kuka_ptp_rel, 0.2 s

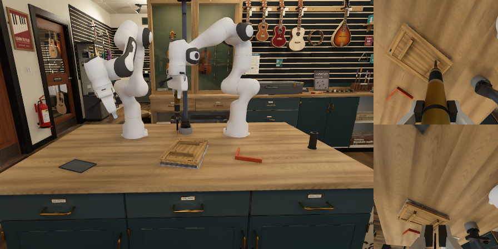R joints -30 -19 25 152 27 56 46, 436 -358 233, -10 26 -96, -94 -34 0, 7. L joints 31 -10 24 132 6 56 -14, 328 -48 315, 0 -2 -100, -92 -40 0, 31. Camera 1476 -18 463, -97 2 -26, 2 100 -1

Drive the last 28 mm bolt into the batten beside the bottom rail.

R: PTP_REL {A1 -1.56, A2 -2.83, A3 3.57, A4 2.15, A5 -6.79, A6 -5.75, A7 5.48}
R: GRIP(8.7)
L: PTP_REL {A1 0.22, A2 -2.93, A3 -0.66, A4 4.94, A5 1.45, A6 -2.09, A7 -1.67}
L: GRIP(0.0)
